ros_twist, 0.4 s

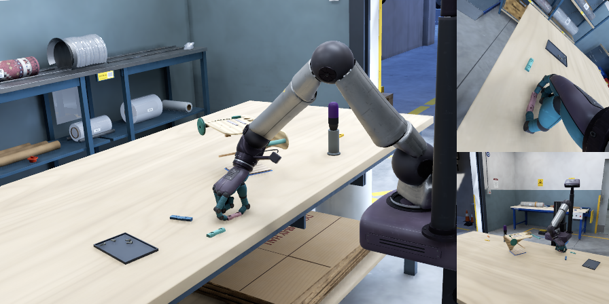R 482 224 -1, 0 0 -100, 23 97 0, 29, tips 15 17 110, 16 77 110, 7 44 68, -10 41 60, -21 40 55. Base. Camera -430 1381 622, 59 -75 -28, -79 -60 -6

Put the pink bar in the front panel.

twist: {linear: {x: 0.001, y: -0.001, z: 0.038}, angular: {x: 0.00, y: 0.00, z: 0.00}}
gripper: {position: 0.025}
thumb: {thumb_x: 0.000, thumb_y: 0.000, thumb_z: 0.000}
index: {index_x: 0.000, index_y: -0.002, index_z: -0.003}
middle: {middle_x: 0.000, middle_y: 0.000, middle_z: -0.007}
ring: {ring_x: 0.000, ring_y: 0.003, ring_z: -0.006}
little: {little_x: 0.000, little_y: 0.004, little_z: -0.007}
cmd_vel: {linear: {x: 0.000, y: 0.000}, angular: {z: 0.000}}
